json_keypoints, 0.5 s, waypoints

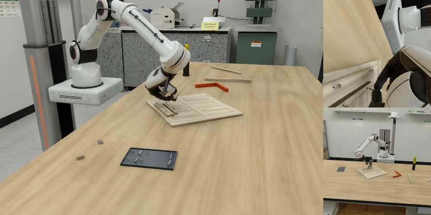R 557 -171 801, 22 60 -77, -95 30 -3, 0, tips 25 55 155, 26 76 157, 9 62 97, -14 58 86, -30 57 78. Base. Camera 856 -1237 1167, -28 90 -34, 96 29 -1
{"arm": {"points": [531.1, -243.4, 892.9, 566.6, -174.0, 801.0, 547.5, -168.0, 800.4], "thumb": [24.7, 55.2, 154.6], "index": [26.4, 76.5, 156.9], "middle": [9.4, 62.2, 96.8], "ring": [-13.7, 58.5, 86.2], "little": [-30.4, 57.3, 78.4]}, "base": [0.0, 0.0, 0.000]}

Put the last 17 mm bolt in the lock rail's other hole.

{"arm": {"points": [531.2, -242.6, 887.7, 566.7, -173.3, 795.9, 547.7, -167.2, 795.3], "thumb": [24.8, 56.9, 153.8], "index": [26.7, 74.3, 155.7], "middle": [9.3, 61.8, 97.3], "ring": [-13.8, 58.7, 85.8], "little": [-29.6, 56.9, 79.2]}, "base": [0.0, 0.1, 0.000]}
